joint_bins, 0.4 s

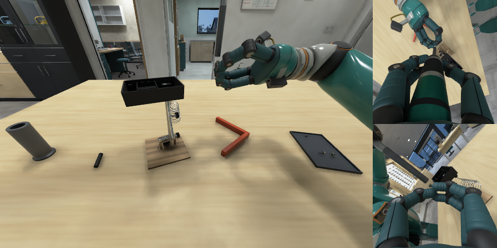R joints 38 24 -3 88 111 -84 68, 459 -58 222, -10 99 -4, 68 4 -73, 0, tips 0 -6 128, 12 4 130, -12 3 130. L joints 120 29 -73 72 108 -98 40, 466 -55 361, 1 -1 -100, -85 53 -2, 17, tips 0 17 144, 12 -19 146, -12 -15 146. Torso joints 469. Base. Head 0 35. Camera 196 0 275, 82 0 -58, 0 -100 0

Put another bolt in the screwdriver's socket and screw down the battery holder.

128 128 128 128 128 128 128 0 128 128 128 128 128 128 128 128 128 126 128 127 131 127 130 132 4 128 128 128 128 128 128 128 128 128 128 128 128 128 128 128
